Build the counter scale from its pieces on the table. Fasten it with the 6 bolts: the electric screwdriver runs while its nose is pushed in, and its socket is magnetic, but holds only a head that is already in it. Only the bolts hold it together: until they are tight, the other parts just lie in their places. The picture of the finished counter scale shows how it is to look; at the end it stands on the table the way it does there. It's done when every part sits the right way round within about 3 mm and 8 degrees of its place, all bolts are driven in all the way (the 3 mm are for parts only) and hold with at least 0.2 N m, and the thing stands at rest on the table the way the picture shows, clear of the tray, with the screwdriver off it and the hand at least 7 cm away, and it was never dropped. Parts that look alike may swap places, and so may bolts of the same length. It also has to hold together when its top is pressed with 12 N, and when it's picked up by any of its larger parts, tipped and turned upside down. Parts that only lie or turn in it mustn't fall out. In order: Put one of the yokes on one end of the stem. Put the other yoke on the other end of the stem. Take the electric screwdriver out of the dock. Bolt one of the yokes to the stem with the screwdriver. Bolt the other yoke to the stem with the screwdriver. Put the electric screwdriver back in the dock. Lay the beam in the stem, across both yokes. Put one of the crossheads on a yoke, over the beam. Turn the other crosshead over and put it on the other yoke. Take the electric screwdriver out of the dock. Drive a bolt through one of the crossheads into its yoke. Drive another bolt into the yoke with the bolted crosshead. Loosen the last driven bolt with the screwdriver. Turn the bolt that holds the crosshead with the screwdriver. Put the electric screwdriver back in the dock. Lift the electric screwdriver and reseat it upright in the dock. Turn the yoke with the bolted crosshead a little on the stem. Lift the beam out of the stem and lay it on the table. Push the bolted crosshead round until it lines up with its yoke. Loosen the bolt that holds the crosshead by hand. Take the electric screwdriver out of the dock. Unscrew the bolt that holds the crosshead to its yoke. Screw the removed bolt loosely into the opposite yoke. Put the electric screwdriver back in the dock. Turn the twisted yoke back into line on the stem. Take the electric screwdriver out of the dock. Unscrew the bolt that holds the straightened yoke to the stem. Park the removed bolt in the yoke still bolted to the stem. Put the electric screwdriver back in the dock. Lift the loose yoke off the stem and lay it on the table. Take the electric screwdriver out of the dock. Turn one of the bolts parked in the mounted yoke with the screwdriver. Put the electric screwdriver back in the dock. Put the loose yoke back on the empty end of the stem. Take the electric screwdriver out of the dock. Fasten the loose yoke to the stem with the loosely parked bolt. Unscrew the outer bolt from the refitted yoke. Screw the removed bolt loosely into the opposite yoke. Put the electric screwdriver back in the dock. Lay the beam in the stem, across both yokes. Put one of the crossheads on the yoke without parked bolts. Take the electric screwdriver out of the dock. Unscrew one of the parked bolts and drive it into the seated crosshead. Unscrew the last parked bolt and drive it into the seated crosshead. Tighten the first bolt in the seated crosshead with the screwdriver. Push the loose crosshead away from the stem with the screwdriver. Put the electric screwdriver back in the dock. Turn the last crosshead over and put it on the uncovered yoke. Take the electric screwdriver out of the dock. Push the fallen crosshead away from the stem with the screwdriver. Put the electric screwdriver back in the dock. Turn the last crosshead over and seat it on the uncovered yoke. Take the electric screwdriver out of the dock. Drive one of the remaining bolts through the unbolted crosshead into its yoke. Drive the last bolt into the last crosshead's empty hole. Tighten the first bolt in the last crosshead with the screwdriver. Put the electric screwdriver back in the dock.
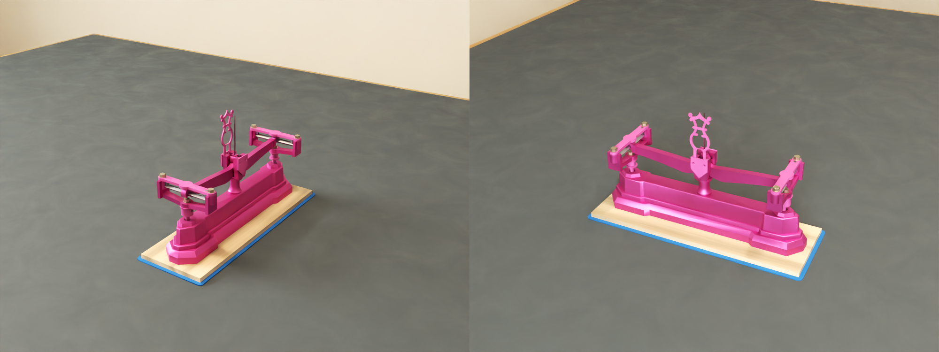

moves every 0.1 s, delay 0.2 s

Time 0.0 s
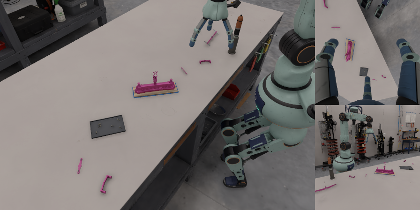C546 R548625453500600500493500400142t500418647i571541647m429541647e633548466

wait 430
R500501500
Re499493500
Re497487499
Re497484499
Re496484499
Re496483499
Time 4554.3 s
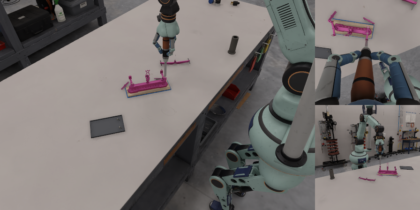C546 R508655476499600499599501489022t500475646i515508644m486507644e575553436

hold
Rm522482482
hold
hold
Ri477477479
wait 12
Ri478477479
Rm521481482
hold
hold
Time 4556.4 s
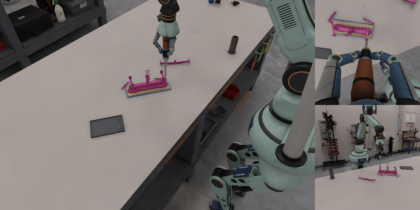C546 R508655476499600499599501488022t500475646i515508644m486507644e575553436

hold
Rt500530482
hold
hold
Rt500531482
hold
hold
Rm521482483
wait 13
R500500500
R500502501
R500503501
R500503500m520481483
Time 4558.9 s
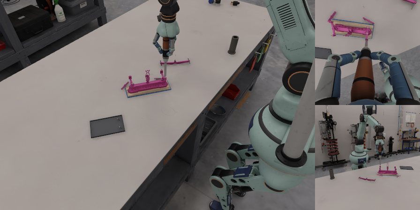C546 R508656476499600499599501488022t500474645i515507644m486507644e575553436

R500499500
hold
Ri478477479
hold
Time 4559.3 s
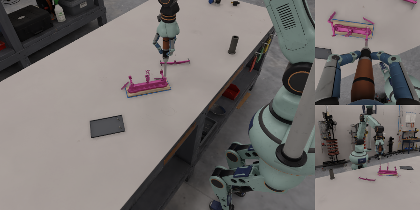C546 R508656476499600499599501488023t500474645i515507644m486507644e575553436

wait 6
Ri478476479
hold
hold
hold
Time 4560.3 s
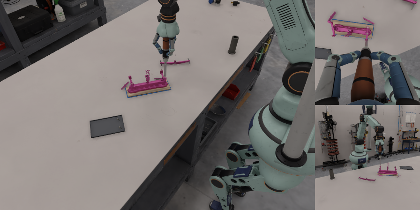C546 R508656476499600499599501488023t500474645i515507644m486507644e575553436

hold
Rm520482484
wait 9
R500498500
R500497500
R500497499i479476479
hold
R500500499
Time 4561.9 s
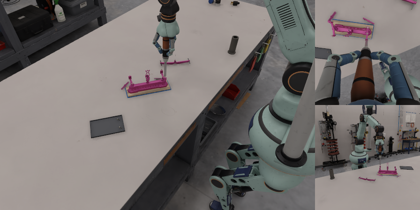C546 R508655476499600499599501488023t500474645i515507644m486507644e575553436

R500501500m519482484
R500502500
R500502500
R500502500
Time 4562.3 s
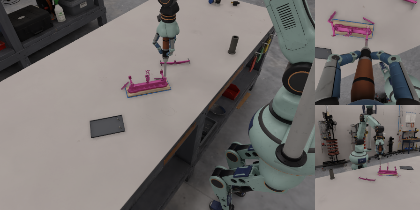C546 R508656476499600499599501488023t500474645i515507644m486507644e575553436

R500499500
hold
hold
hold
hold
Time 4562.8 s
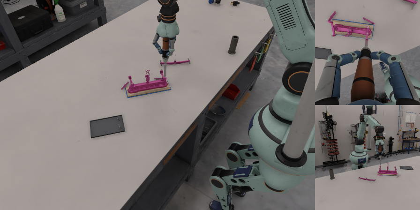C546 R508656476499600499599501488023t500474645i515507644m486507644e575553436

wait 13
Rm519482485
hold
hold
hold
hold
hold
hold
R500499500500499500500
R500500500500493500500m518481485
R500500501500486500500i478477480
R500500501500474500500
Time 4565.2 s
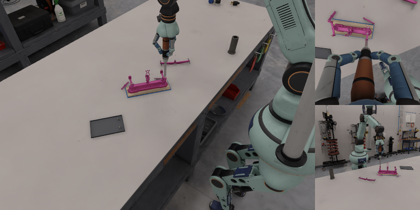C546 R508656476499600499600501490023t500474645i515507644m486507644e575553436

R499500502500463500500
R499500502500457500500
R499500503500456500500m519482485
R499500503500456500500
